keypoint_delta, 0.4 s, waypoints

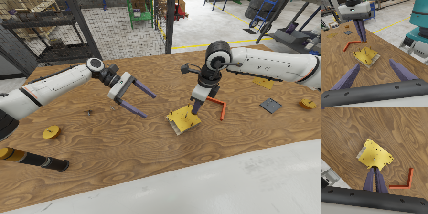R 164 420 292, 3 100 1, 57 -2 82, 9. L -54 406 307, 77 58 -25, -31 0 -95, 110. Base. Head -12 54. Camera 555, 0 81 59, 100 0 0

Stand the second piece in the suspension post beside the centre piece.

R500522505500500511504500481 L500501500500500499500500499 B500500500
